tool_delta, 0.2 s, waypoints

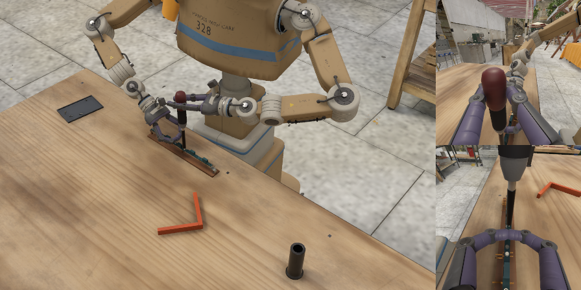R -146 1123 1269, 64 50 -58, -67 0 -74, 0, tips 0 -6 130, 0 4 130. L -132 949 1275, -90 10 43, 43 -1 90, 10, tips 0 -9 150, 0 -36 157. Base. Camera 1178, -1 67 74, 100 1 0

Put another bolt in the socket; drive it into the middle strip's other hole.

Rt500502499i500496498 L500502499500500500490t510453461i490560484
